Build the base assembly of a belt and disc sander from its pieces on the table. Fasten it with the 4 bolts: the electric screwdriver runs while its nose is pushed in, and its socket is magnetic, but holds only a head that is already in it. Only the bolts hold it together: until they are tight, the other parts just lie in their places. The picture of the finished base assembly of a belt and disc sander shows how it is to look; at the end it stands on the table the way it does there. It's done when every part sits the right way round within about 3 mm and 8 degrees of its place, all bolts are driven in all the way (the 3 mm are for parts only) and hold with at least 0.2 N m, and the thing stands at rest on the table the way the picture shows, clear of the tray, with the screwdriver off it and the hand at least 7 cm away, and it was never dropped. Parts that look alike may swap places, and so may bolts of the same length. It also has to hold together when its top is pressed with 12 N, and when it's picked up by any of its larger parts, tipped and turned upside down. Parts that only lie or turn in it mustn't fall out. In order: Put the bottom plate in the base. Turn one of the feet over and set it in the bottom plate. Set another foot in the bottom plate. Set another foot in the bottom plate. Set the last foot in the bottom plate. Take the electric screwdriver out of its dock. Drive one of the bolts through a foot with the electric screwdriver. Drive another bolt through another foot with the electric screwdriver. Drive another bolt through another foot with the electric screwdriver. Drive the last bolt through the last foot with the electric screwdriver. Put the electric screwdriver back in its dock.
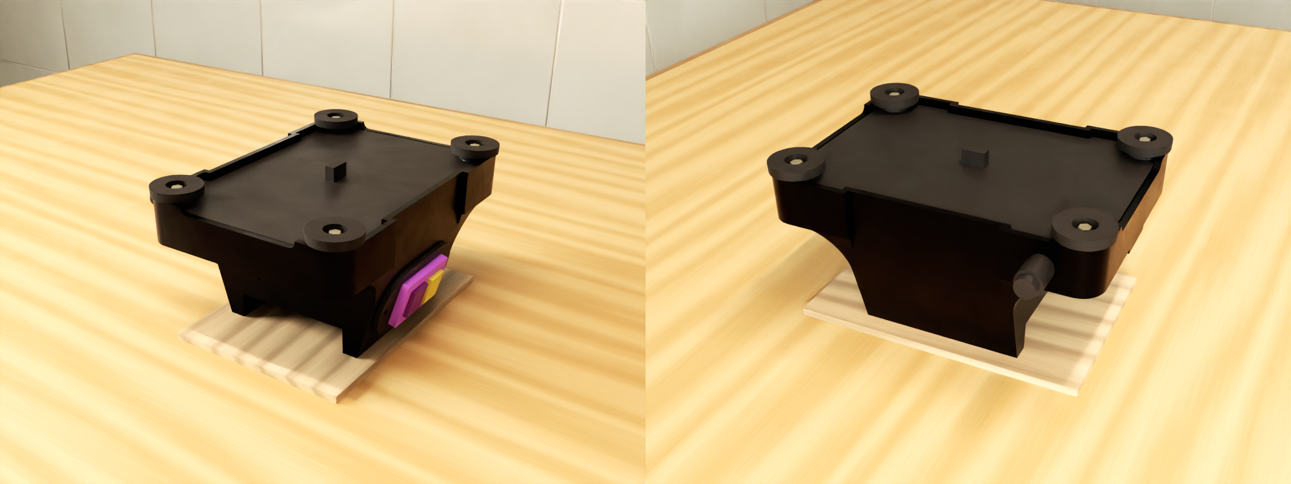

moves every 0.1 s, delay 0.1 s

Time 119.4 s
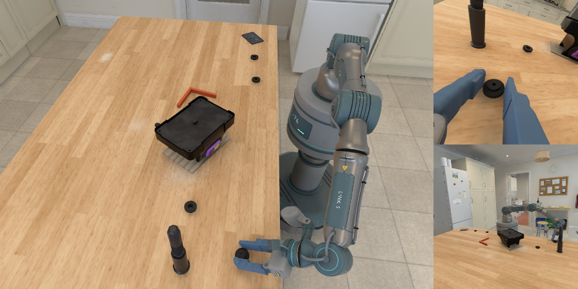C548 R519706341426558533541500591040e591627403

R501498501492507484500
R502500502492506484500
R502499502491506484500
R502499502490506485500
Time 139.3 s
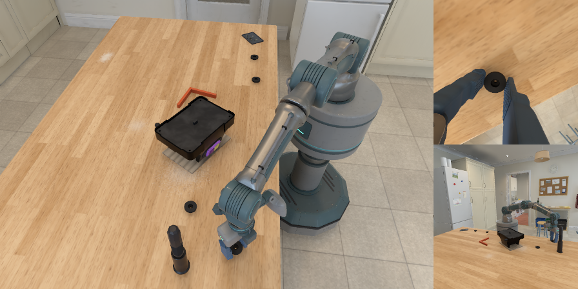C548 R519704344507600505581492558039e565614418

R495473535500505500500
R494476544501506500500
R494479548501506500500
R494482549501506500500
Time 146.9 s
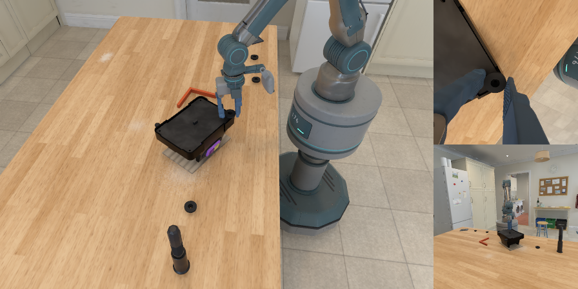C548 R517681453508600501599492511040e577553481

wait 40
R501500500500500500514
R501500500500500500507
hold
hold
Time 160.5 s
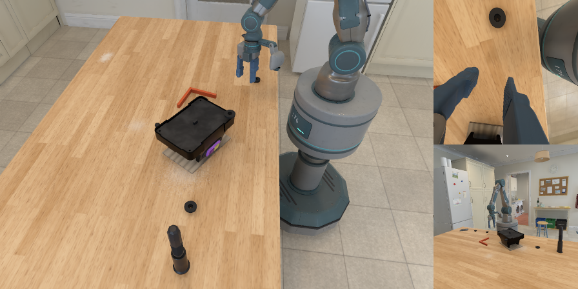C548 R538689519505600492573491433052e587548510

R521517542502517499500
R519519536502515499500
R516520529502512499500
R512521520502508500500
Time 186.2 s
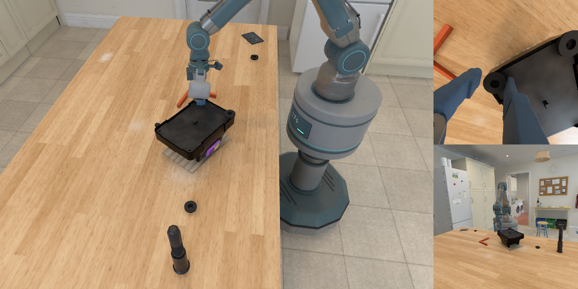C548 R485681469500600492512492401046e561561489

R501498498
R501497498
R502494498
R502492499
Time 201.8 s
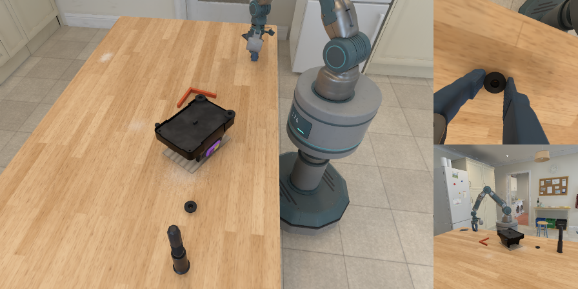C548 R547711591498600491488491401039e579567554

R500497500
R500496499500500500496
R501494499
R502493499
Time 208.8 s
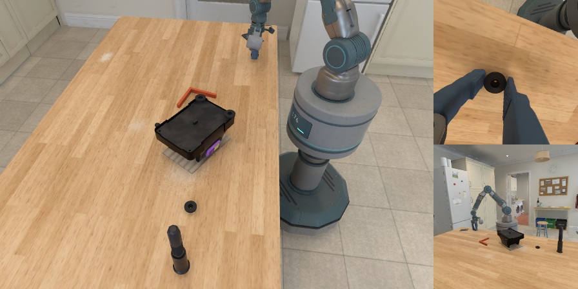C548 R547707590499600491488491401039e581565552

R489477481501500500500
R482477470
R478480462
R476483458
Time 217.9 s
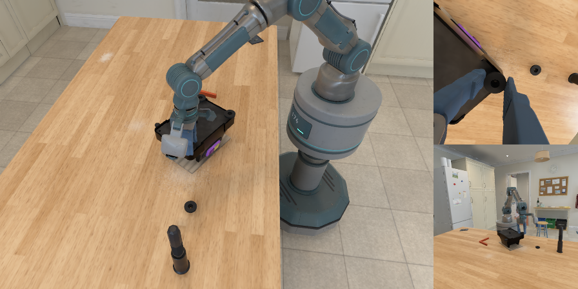C548 R478679406498600491487491401039e554577458

R500501502
R501502501
R501502500
R501502500
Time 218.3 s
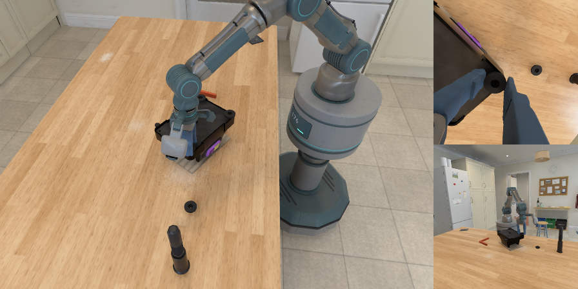C548 R478680406498600491487491401039e553578458

R501501500
R501501500
R501501501
R501501501
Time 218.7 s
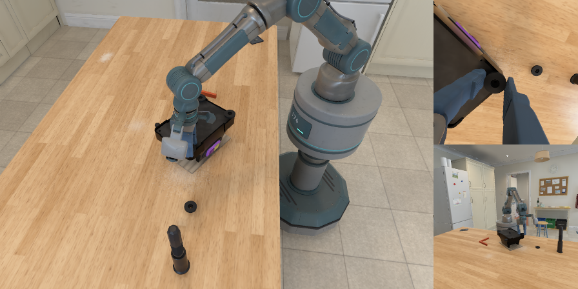C548 R478681406498600491487491401039e553578458

hold
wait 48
R501500501500500500515
R501500501500500500507
hold
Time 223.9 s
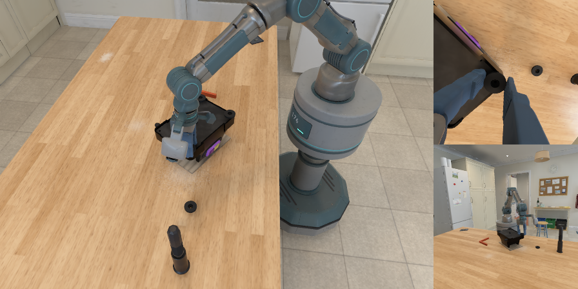C548 R478681406498600492487491401052e553578458

hold
R501498501
R501497499
R500496498
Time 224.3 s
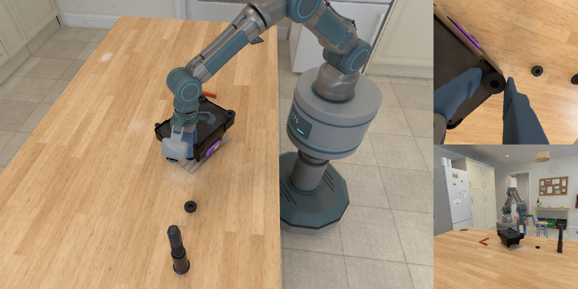C548 R478681406498600491487491401046e553578458

R500494499
R501493500
hold
hold
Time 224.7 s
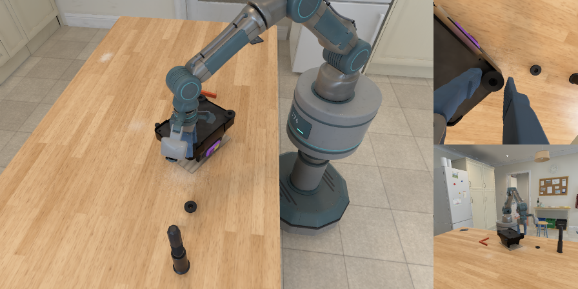C548 R478679405498600491487491401046e554578458

hold
hold
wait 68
R500496501
R500491501
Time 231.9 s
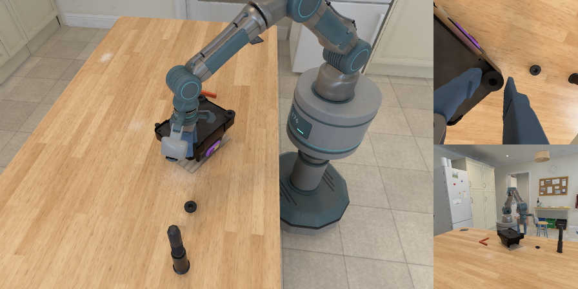C548 R478679405498600491487491401046e554578458

R500483496500502500500
R500476487500505500500
R499481473500509500500
R498496460500513500500
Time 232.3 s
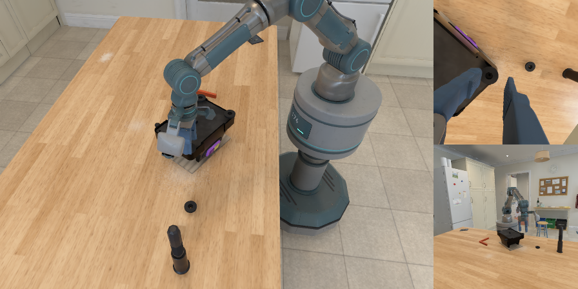C548 R478671399498600492480491402046e554578455

R498513453500515499506
R499524454500515500500
R499532461499513501500
R500538468499510501500
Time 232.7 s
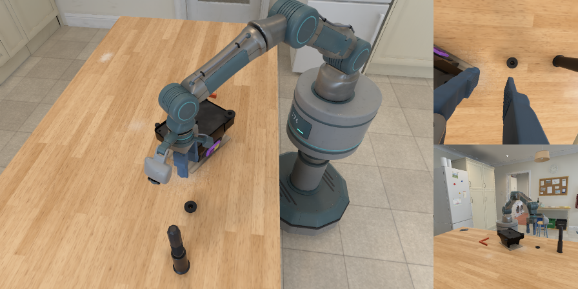C548 R477681379497600493459492409052e551594443

R501541476499508500500
R501540483499506500500
R501534488499504501500
R501529493499503501500
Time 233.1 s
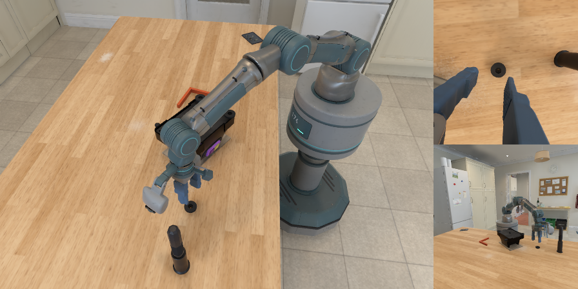C548 R477698370496600493450492414052e548607436

R501523497
R500517500
R500510501
R501504502
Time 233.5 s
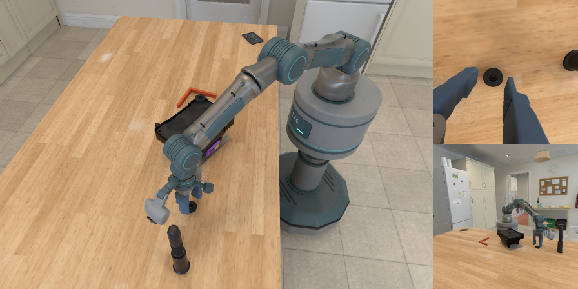C548 R477707369496600493449492414052e547612434

hold
hold
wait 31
R501499501
R501501501
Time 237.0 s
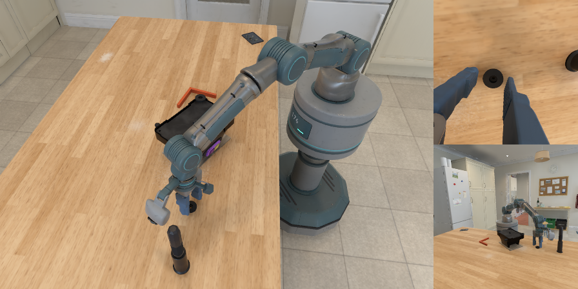C548 R477707369496600492449491414052e547612435

R501504501
R500505502
R500505502
R501504501
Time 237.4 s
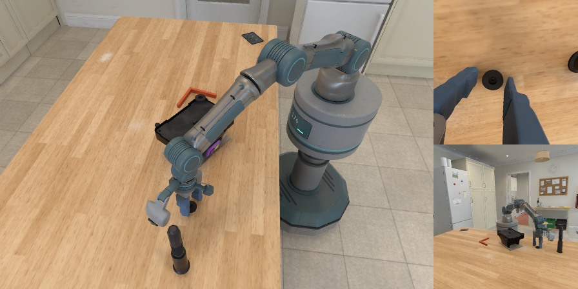C548 R477709369496600493449491414052e547613434

R502503503500500500491
R504501506
R504499506
hold
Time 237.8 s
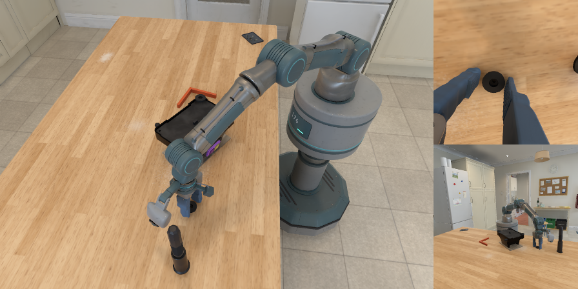C548 R478711371496600493449491414043e547612435

hold
R500499502500500500494
hold
R501498501500500500496
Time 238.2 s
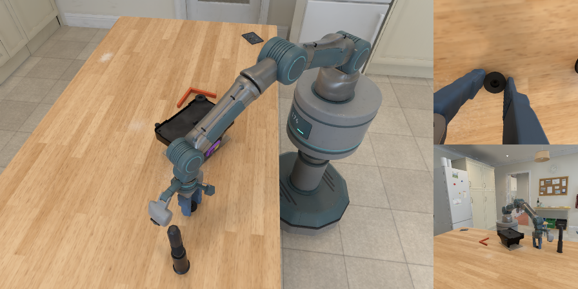C548 R478711371496600493449492414040e547612435

R501496501
R501495501
R500493502
R501492502
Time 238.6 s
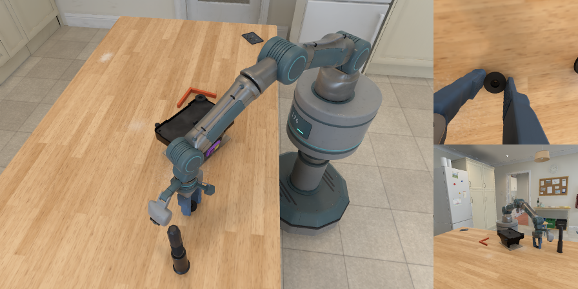C548 R478710371496600493449492414039e547611435

hold
R501497501
hold
hold
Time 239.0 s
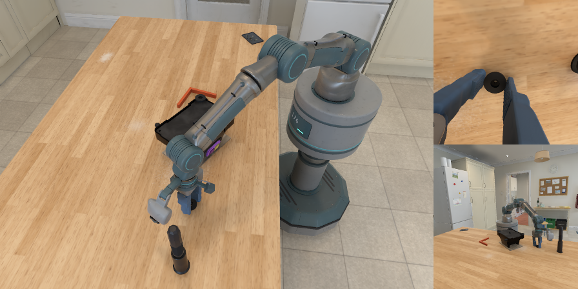C548 R478709371496600493449492414039e547611435

hold
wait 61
R501495501
R501490502
R498479505500502501500
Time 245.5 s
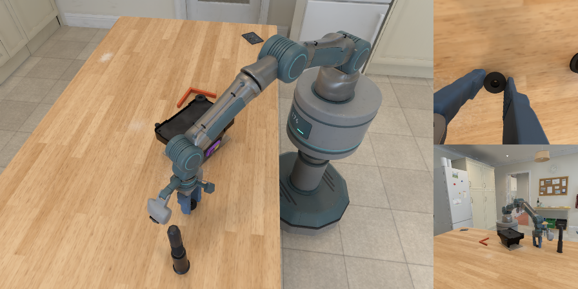C548 R478707371496600493449492414039e548610435

R494469509500504500500
R489462516500507500500
R484460523500510500500
R481460529500512500500
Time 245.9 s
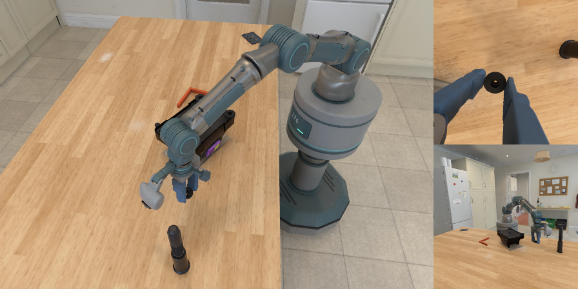C548 R473692377495600493441491420039e547602440

R479463533500514500500
R479468536500516500500
R478472538501516500500
R478476540501517500500
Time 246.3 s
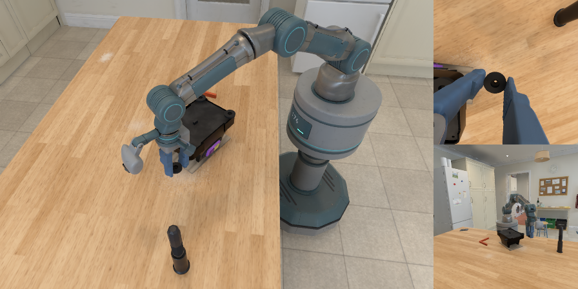C548 R463678392493600494424491436039e545596448

R479481542500518500500
R481485544500518500500
R482488545500517500500
R483491545501517500500
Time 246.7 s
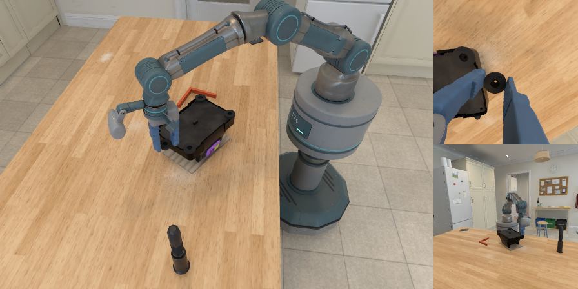C548 R454672410493600496410492458039e542592457

R485493545501518500500
R487498543500517501500
R489503541500516501500
R493511530501511500500
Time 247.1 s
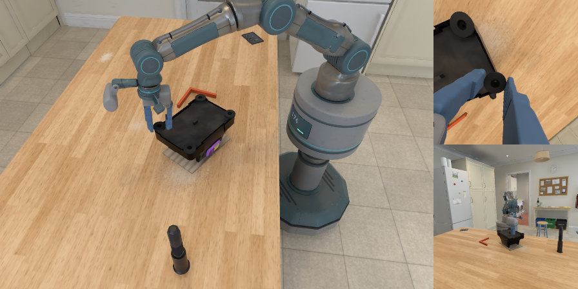C548 R448672429492600498402491483039e540589466

R497517515501506500500
R500516505
R501509501
hold
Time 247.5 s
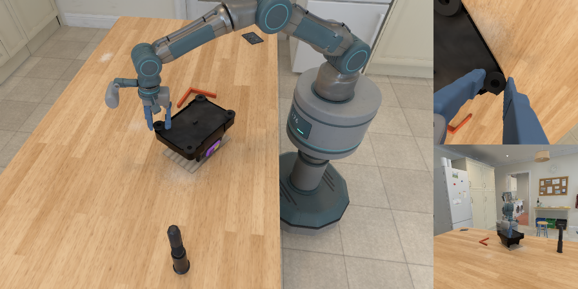C548 R446678433492600499401492488039e538591467

hold
hold
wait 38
R501500501
R502502500
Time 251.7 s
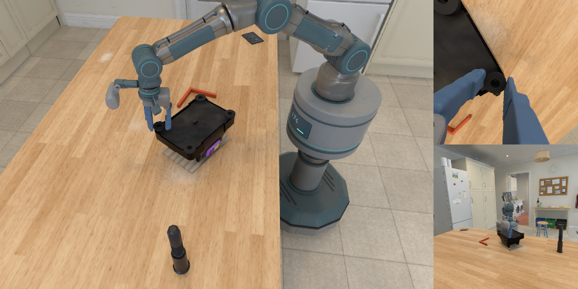C548 R446678433492600499401492488039e538591467

R502503500
R501502500
R500502500
R500502500
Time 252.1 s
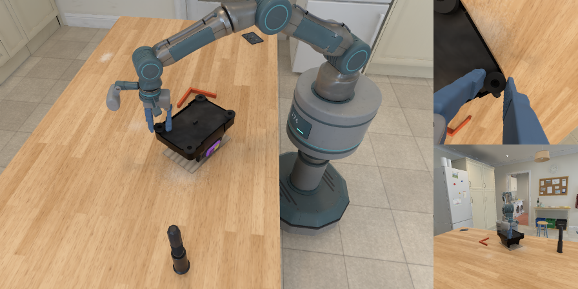C548 R446680433492600499401492488039e538592467

R501501500
R501501501
R501501501
hold
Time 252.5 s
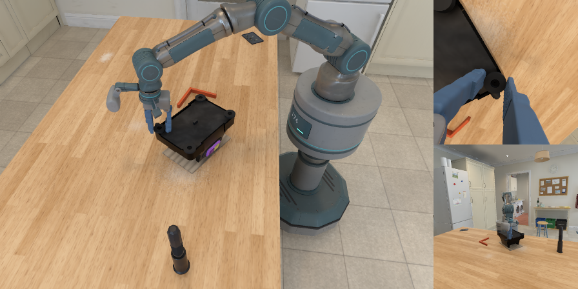C548 R446681433492600499401492488039e537592467

R501501500
hold
R501499500
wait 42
R501499501500500500515
R501499501500500500507
hold
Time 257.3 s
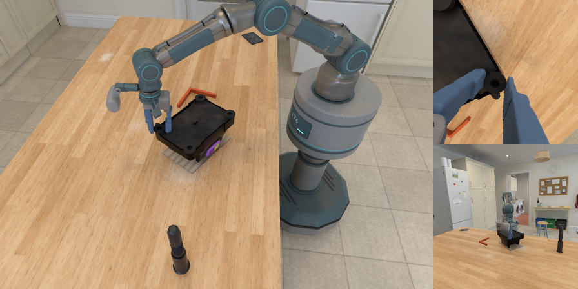C548 R446681433492600499401492488039e537592467

hold
R501498500
R500497500
R499496500
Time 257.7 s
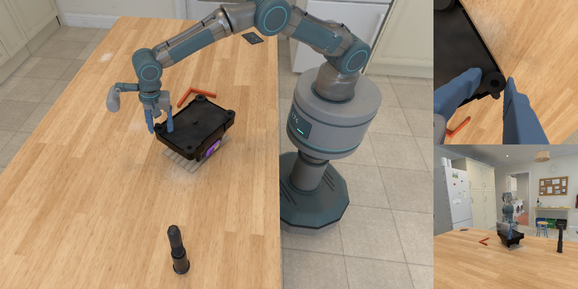C548 R446681433492600499401492488047e537592467

R499494500
R500493500
hold
hold
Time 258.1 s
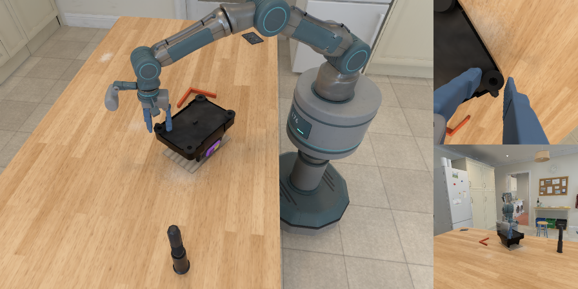C548 R445679432492600499401492488047e537593467

hold
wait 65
R501496501
R501491501
R503485495498499500500
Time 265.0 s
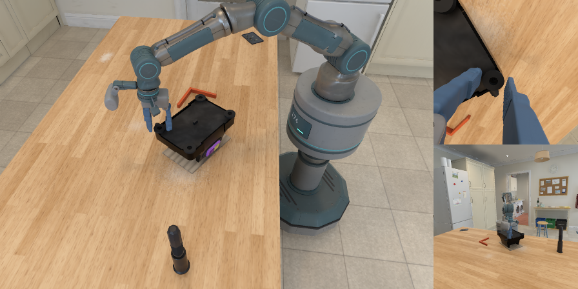C548 R445679433492600499401492488047e537592467

R507479485494498498500
R510479476489496497500
R513485468486495496500
R514491463484495496497
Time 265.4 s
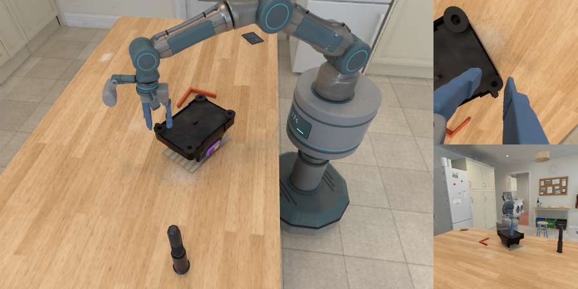C548 R448671425495599488401493485047e539590467

R515494461482495496507
R515495461481496496500
R515496461481497496500
R516497461481498497500
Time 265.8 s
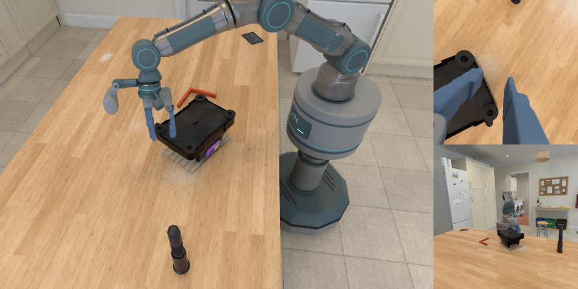C548 R454669408503593464402495480044e539589467

R516497461481499497500
R516496460481500497500
R515497460481501498500
R515497460482502498500
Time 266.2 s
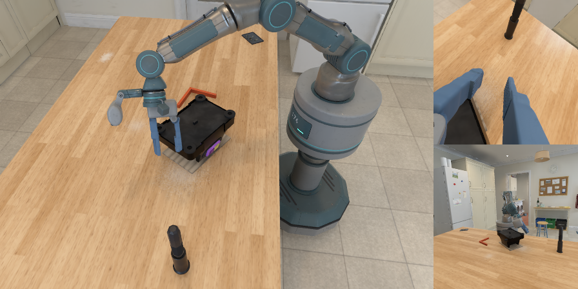C548 R461668391507580440402494480044e540589465

R515496460482504498500
R515497460482506499500
R515497461482507499500
R514497461483508498500
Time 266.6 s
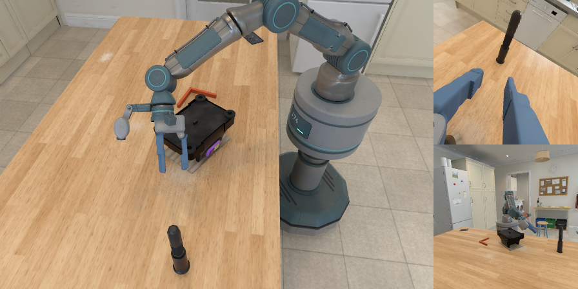C548 R467667373504562421401492488044e543587462

R513497461484510498500
R513497461486512498500
R512497462488513498500
R510499464490513498500
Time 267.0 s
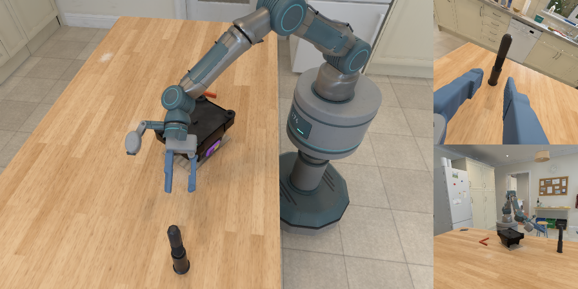C548 R472666356493543410400494506044e547587455

R508502465492512498500
R505503468495509498500
R501505473497506498500
R499504480
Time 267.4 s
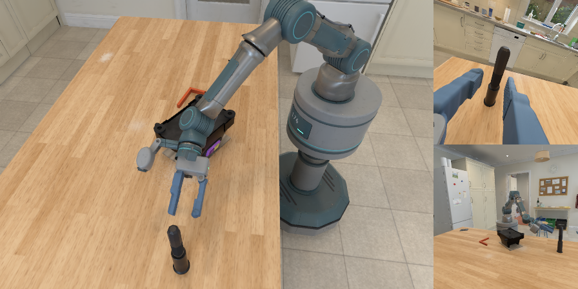C548 R475667341480535408402499521044e550590446

R498503485499501500500
R499501491
hold
hold
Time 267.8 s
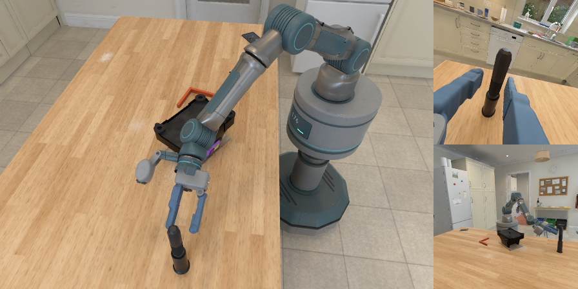C548 R474669334478534408403500523044e550594444

hold
hold
R500499501
hold
hold
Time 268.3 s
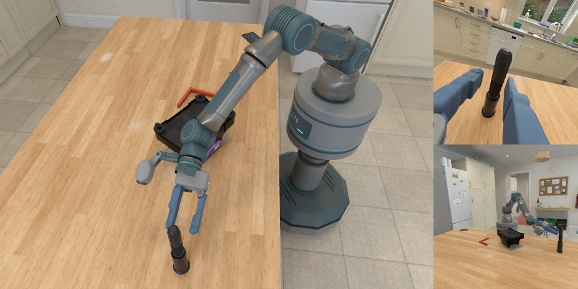C548 R474669334478534408403500523044e550594444

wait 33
R500499499
R500500496
R499502493
R498502490
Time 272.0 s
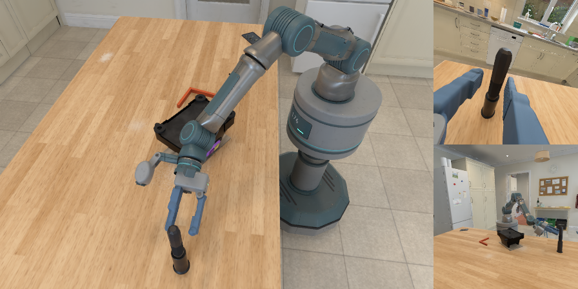C548 R474670333478534408403500523044e549596442

R498502490
R498502490
R498501493500501500500
R499501496501501500491
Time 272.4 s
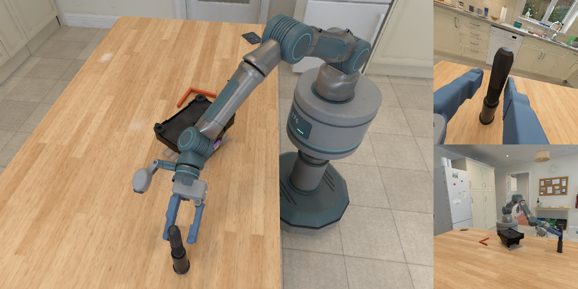C548 R472672328478534408403500523044e549600440

R501499498500500500500
R503498499
R503498500
hold
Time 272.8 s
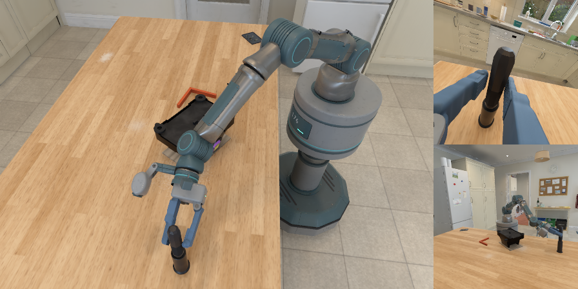C548 R473672327478534409403500523035e549601439

hold
R501498501500500500480
hold
hold
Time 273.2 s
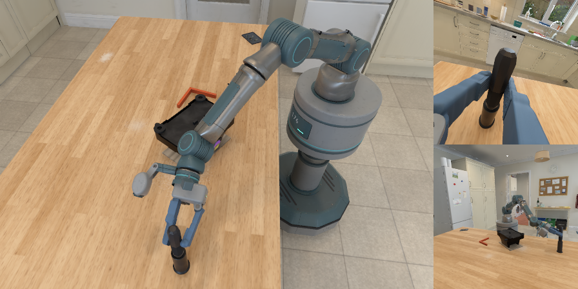C548 R473672326478535409403500523028e549600439

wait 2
R501497501
R501495501
R501493502
R501490502
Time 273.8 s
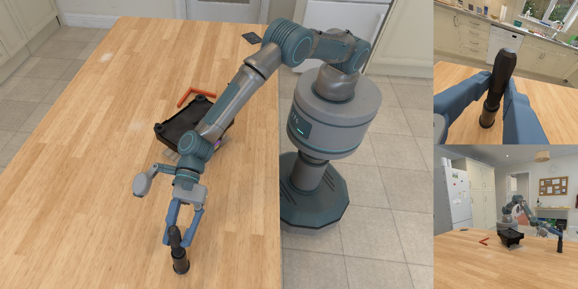C548 R473672326478535409403500523028e549600439

hold
hold
hold
hold
